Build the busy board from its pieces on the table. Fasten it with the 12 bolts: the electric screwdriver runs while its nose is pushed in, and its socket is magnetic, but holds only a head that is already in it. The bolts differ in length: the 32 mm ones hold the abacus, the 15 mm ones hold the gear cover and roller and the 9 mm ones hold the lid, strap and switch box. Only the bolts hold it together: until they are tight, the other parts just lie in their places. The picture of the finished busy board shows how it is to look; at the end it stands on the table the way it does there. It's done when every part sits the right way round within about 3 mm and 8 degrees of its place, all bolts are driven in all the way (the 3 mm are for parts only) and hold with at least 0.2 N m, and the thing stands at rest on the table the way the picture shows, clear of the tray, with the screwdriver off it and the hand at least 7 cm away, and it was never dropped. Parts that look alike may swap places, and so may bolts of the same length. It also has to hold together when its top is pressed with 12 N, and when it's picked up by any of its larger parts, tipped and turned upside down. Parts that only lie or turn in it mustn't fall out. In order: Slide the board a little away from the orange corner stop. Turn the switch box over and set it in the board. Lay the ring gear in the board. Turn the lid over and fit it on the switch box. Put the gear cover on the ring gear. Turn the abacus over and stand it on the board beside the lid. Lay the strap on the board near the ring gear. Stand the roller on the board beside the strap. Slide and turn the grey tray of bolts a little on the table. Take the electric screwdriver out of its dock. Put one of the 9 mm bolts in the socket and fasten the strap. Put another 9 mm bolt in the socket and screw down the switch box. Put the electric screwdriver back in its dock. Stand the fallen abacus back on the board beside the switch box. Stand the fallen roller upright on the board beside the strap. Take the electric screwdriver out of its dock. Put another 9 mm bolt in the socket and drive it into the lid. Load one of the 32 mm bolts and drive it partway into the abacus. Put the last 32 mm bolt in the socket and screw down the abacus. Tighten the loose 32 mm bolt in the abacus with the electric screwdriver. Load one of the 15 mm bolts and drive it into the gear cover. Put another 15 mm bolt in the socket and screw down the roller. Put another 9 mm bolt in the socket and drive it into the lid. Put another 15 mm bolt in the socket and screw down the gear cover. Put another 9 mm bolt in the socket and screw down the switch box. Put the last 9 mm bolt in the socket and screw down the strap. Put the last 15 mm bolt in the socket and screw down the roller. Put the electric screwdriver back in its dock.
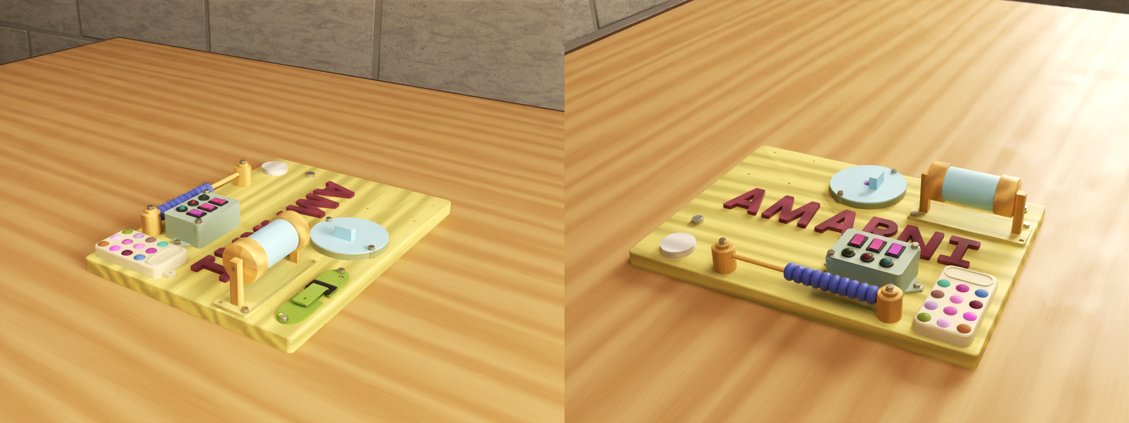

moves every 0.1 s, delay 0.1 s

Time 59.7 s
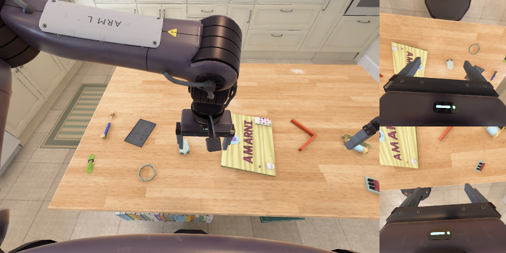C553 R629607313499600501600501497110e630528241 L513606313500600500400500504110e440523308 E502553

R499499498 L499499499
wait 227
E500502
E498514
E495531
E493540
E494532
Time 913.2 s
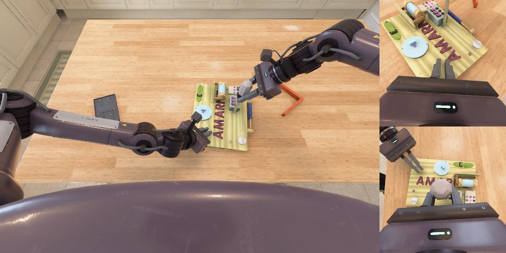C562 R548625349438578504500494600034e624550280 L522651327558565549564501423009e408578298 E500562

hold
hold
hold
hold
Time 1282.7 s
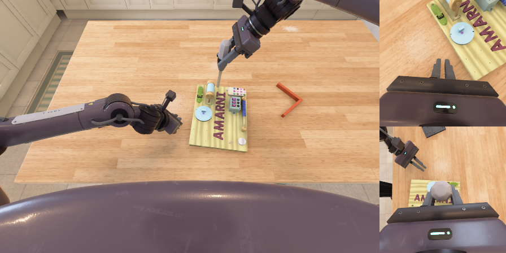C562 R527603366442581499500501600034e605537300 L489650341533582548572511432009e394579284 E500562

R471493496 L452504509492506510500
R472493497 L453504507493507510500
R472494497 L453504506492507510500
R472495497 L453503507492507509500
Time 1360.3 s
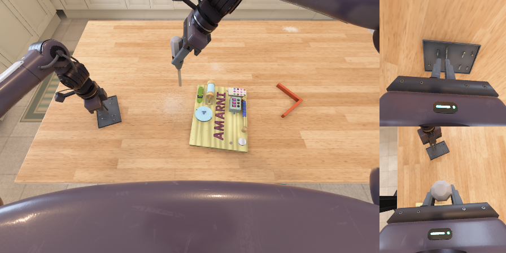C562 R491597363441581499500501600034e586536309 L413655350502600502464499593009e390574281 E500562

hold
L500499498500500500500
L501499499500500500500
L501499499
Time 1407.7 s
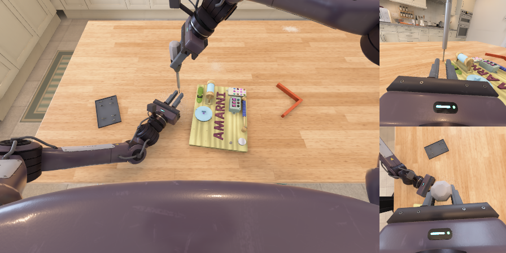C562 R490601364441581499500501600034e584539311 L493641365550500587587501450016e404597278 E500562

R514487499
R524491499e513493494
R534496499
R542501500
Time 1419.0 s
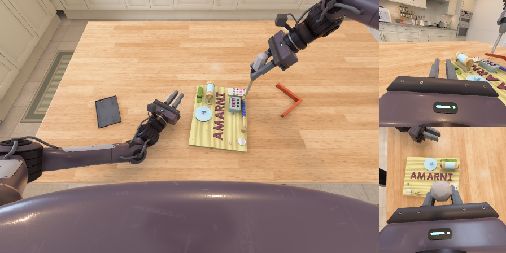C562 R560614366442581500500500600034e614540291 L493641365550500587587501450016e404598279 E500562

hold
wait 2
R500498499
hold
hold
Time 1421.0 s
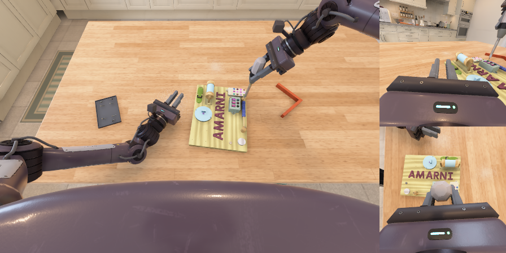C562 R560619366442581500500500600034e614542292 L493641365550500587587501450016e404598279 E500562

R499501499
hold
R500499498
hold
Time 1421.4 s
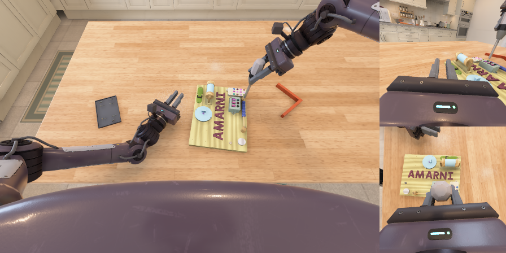C562 R560620366442581499500501600034e614543292 L493641365550500587587501450016e404598279 E500562

R499499498
hold
hold
hold
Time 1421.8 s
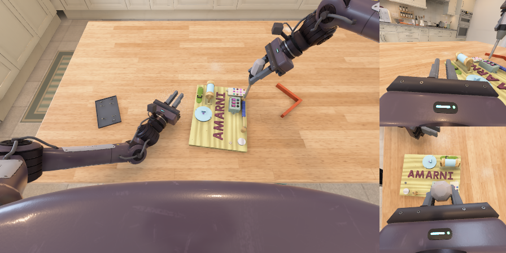C562 R560620366442581500500500600034e614543292 L493641365550500587587501450016e404598279 E500562

hold
hold
hold
hold
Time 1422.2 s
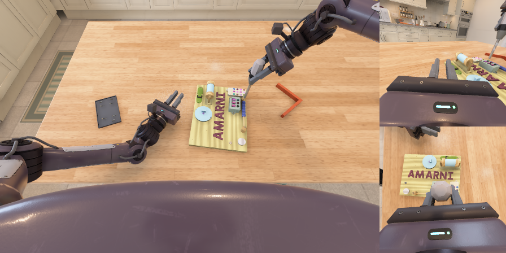C562 R560620366442581500500500600034e614543292 L493641365550500587587501450016e404598279 E500562

hold
hold
hold
R499497499
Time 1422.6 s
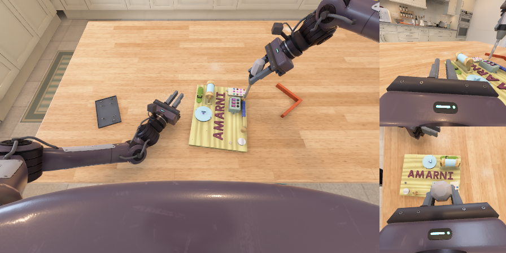C562 R560620366442581500500500600034e614543292 L493641365550500587587501450016e404598279 E500562

R499496499
hold
hold
hold
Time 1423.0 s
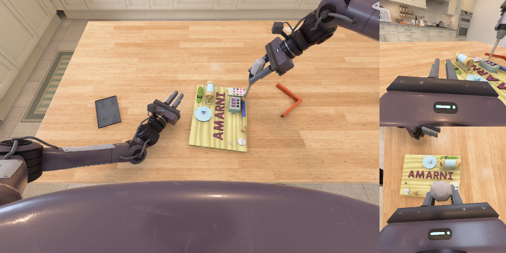C562 R560619366442581500500501600034e614543292 L493641365550500587587501450016e404598279 E500562

R500499499
R500500499
hold
R499499499
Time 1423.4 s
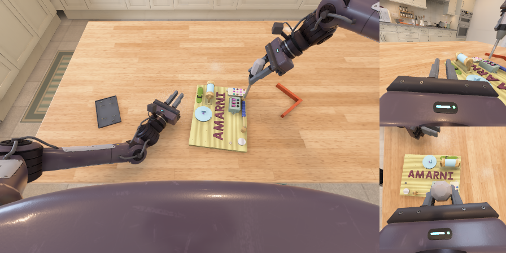C562 R560620366442581499500501600034e614543292 L493641365550500587587501450016e404598279 E500562

hold
R500499498
hold
hold
R499499499
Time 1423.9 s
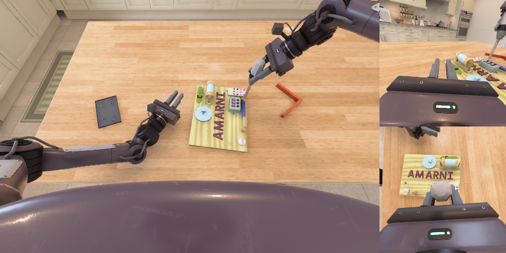C562 R560620366442581500500500600034e614543292 L493641365550500587587501450016e404598279 E500562

hold
hold
hold
hold
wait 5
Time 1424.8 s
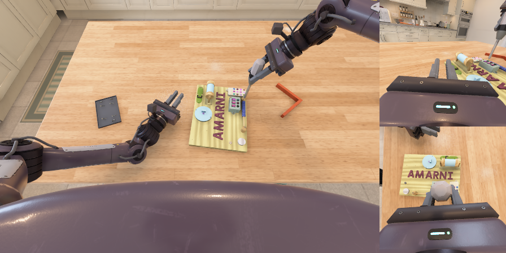C562 R560620366442581500500500600034e614543292 L493641365550500587587501450016e404598279 E500562

hold
hold
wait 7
R500501498 L503500496499501501500
R500504498 L508501492497502503503
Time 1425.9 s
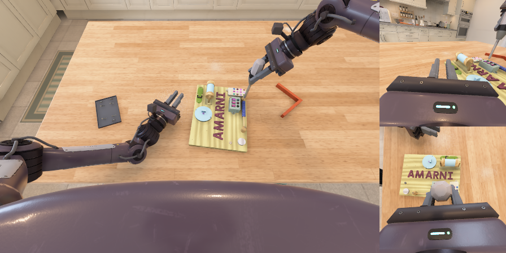C562 R560620366442581500500500600034e614543292 L493641365550501587587501450016e404598279 E500562

R500506497 L515503485493504507500
R500506497 L522504478489506510496
L528504473486508512500
R501505498 L532505468483509513492
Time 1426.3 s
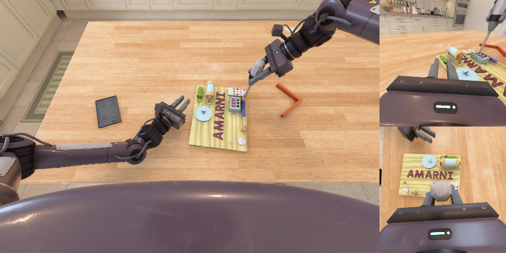C562 R560621366441581500500500600034e614543292 L501643358555518582582504444019e402595280 E500562

L533506465483510514500
R500505498 L532507464483511514491
L530506466484511513500
L528506470485510512500
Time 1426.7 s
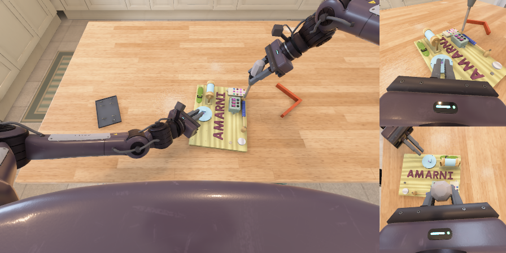C562 R560621366441581500500500600034e614544293 L516646343559548564572504431009e401589284 E500562

L521508477489507509500
L513509485492505506500
R500505498 L506511491495503504500
L502511496
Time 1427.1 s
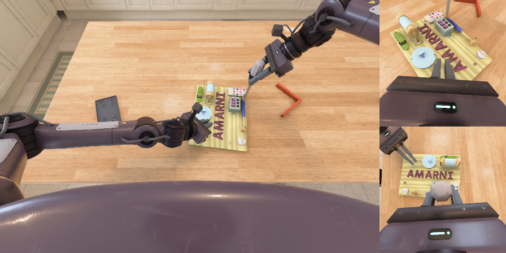C562 R560621366441581500500500600034e614544293 L524650335558564550564502424009e406589290 E500562

L500510498
R500505497 L500506499
L500503499
R500505498
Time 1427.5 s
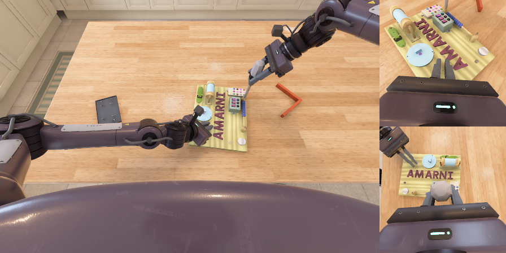C562 R560621366441581500500500600034e614544293 L524653334558565550564502423009e408590290 E500562

hold
hold
hold
R500505497
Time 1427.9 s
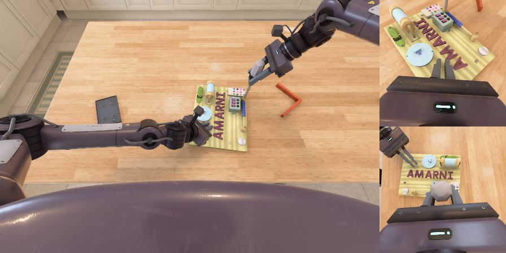C562 R560621367441581500500500600034e614544293 L524654334558565550564502423009e408590290 E500562

hold
hold
hold
hold
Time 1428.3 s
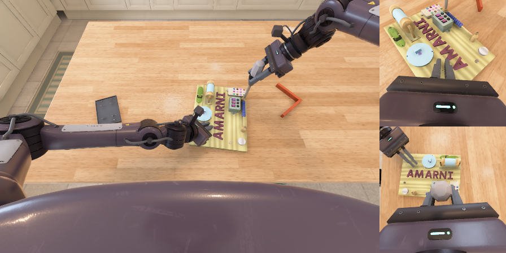C562 R560622366441581500500500600034e614544293 L524654334558565550564502423009e408590290 E500562

hold
hold
hold
R500505498
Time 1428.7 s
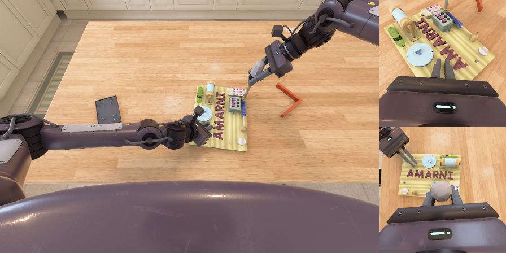C562 R560622366441581500500500600034e614544293 L524654334558565550564502423009e408590290 E500562

hold
R499505498
hold
hold
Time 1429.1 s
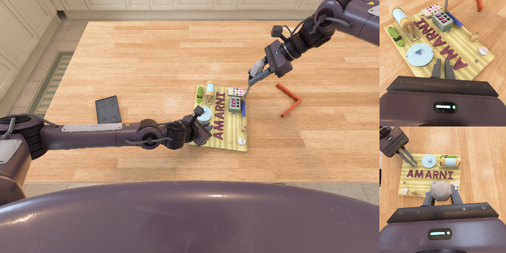C562 R560622366441581500500500600034e614544293 L524654334558565550564502423009e408590290 E500562

R500505497
hold
hold
R500505498
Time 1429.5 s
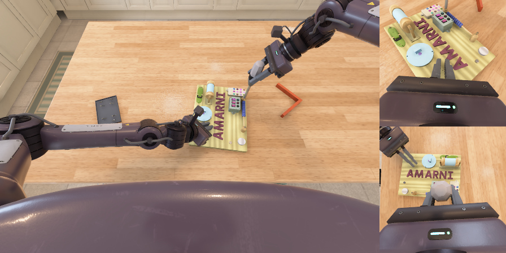C562 R560622366441581500500500600034e614544293 L524654334558565550564502423009e408590290 E500562

hold
R500505497
R500505497
hold
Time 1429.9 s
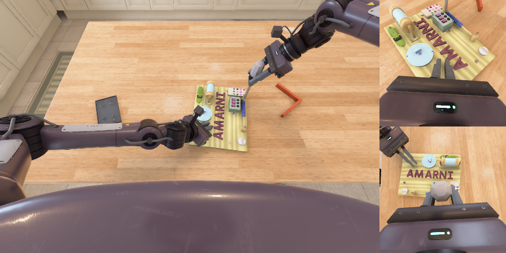C562 R560622366441581500500500600034e614544293 L524654334558565550564502423009e408590290 E500562

hold
R500505498
hold
hold
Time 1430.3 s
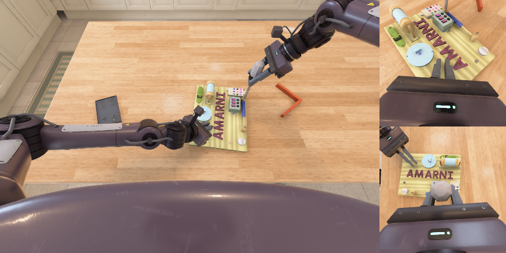C562 R560622366441581500500500600034e614544293 L524654334558565550564502423009e408590290 E500562

hold
hold
hold
hold
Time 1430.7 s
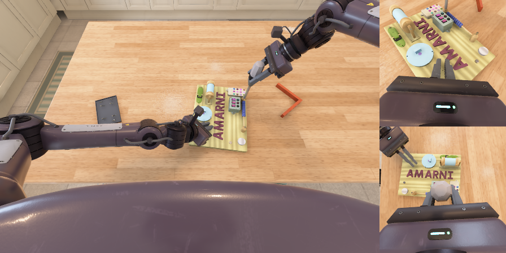C562 R560622366441581500500500600034e614544293 L524654334558565550564502423009e408590290 E500562

hold
R500505498
hold
R499505498
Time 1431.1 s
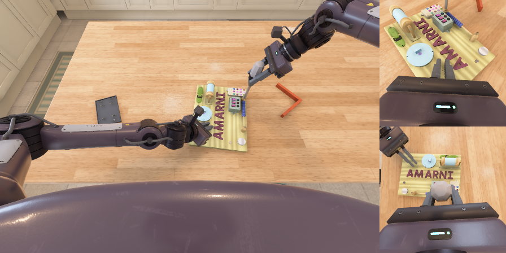C562 R560622366441581500500500600034e614544293 L524653334558565550564502423009e408590290 E500562

hold
hold
hold
R500505498
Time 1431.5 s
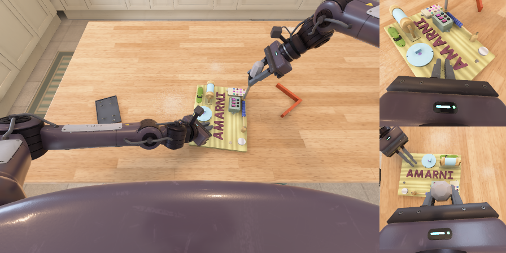C562 R560623367441581500500500600034e614544293 L524654334558565550564502423009e408590290 E500562

hold
hold
hold
hold
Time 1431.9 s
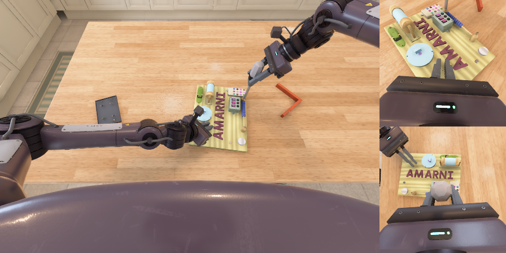C562 R560623367441581500500500600034e614544293 L524654334558565550564502423009e408590290 E500562

hold
hold
hold
hold
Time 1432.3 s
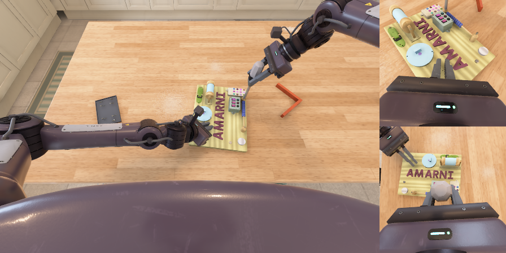C562 R560623366441581499499500600034e613544293 L524654334558565550564502423009e408590290 E500562

hold
hold
hold
hold
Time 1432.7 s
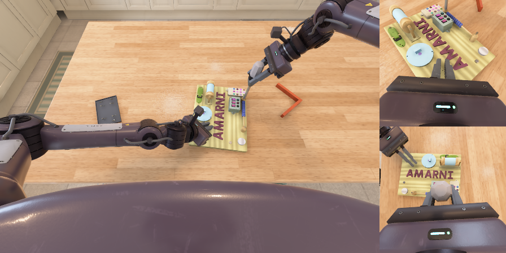C562 R560623367441581500500500600034e614544293 L524654334558565550564502423009e408590290 E500562

hold
hold
L499501500
R499503497 L499503500
R499502498 L499504499
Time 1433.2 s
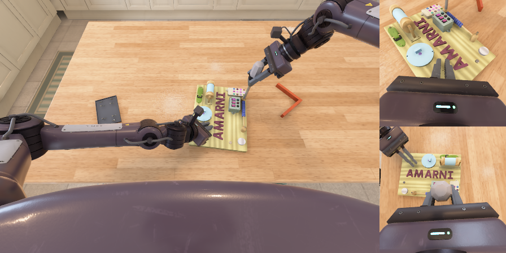C562 R560623367441581500500500600034e614544293 L524654334558565550564502423009e408590290 E500562

R499501498 L499504499500501499500
R498501498 L498503499
R498500498 L498503499500500500500
R498499498 L499502498
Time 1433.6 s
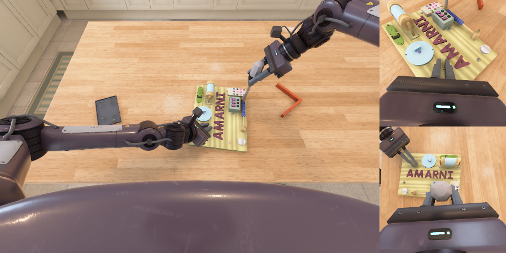C562 R560622366442581500500500600034e614544293 L523656334559565549564501423009e407590290 E500562

R499499498 L499502498
R499499498 L499503499
R499499498 L498504499
R498498499 L498504499
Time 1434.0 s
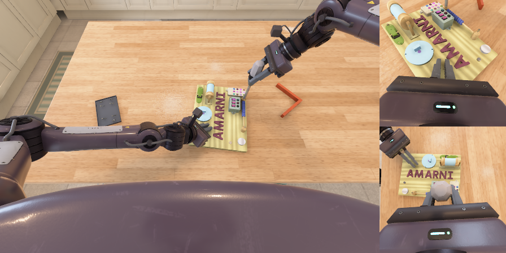C562 R560622366442581500500500600034e614544293 L524656334559564549564501423009e407591289 E500562

R498497499 L498505499
R498496499
R499493499
R499489499
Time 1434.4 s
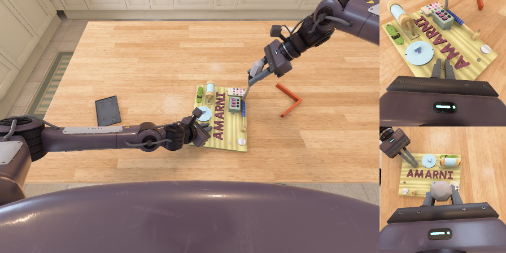C562 R560622366442581500500500600034e614544292 L524656334559564550564501423009e407591289 E500562

R499486499
R499489498
R499492499
hold
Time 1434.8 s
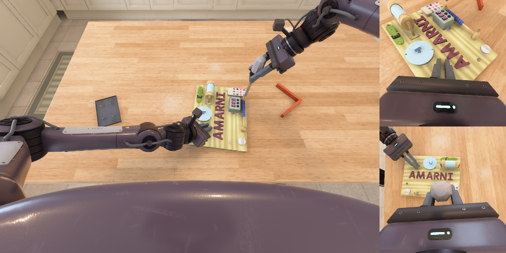C562 R560617366442581500500500600034e614542292 L524656334559564550564501423009e407591289 E500562

R500498499
hold
hold
hold
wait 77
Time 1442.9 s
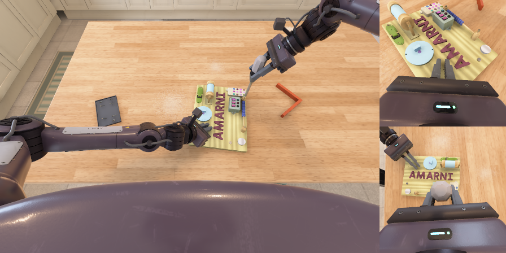C562 R560617366442581500500500600034e614542292 L524656334559564550564501423009e407591289 E500562

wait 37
R499497499 L498502498
R499493499 L499496499
R499488497 L500492499
R499485493 L500492499
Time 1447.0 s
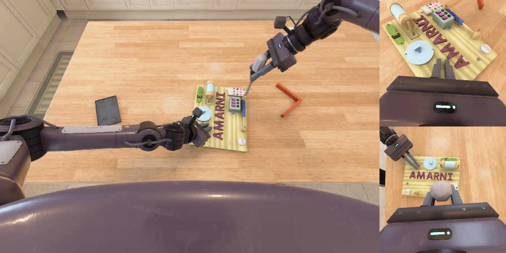C562 R560615366442581500500500600034e614541292 L523655334558565549564501423009e407590289 E500562

R498485487
R496488477e511496486
R495494468
R495500461
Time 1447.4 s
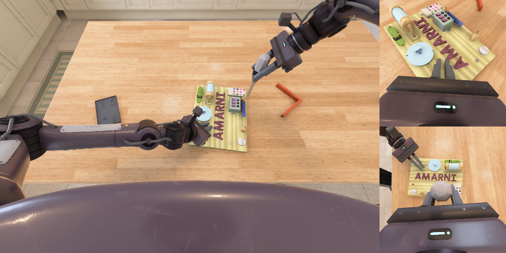C562 R559610359442581500500500600034e618540287 L523654334558565549564501423009e407590289 E500562

R495504458
R495505457
R494505459
R494507464
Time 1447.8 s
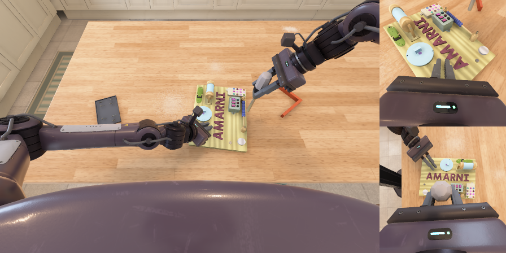C562 R557613341442581500500500600034e626543274 L523654334558565549564501423009e407590290 E500562

R495509471
R497509481
R498507490
R498504496
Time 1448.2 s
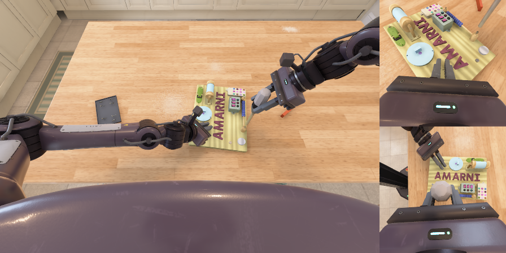C562 R556617331442581500500500600034e630546266 L523654334558565549564501423009e407590290 E500562

R499502498
hold
hold
hold
hold
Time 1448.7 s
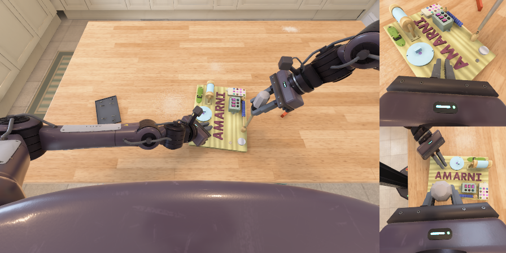C562 R556618330442581500500500600034e631547265 L523654334558565549564501423009e407590290 E500562

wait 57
R499499499
R499500499
R499501499
R498502498
R498502498
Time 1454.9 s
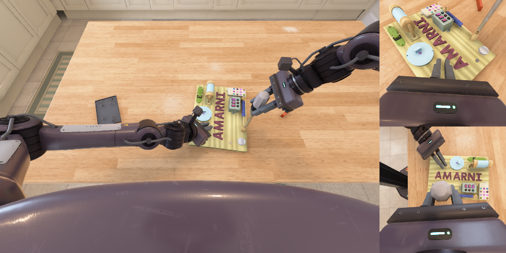C562 R555619330442581499500501600034e631547265 L523654334558565549564501423009e407590290 E500562

R498501498
R499502499
R500504498
R500506498
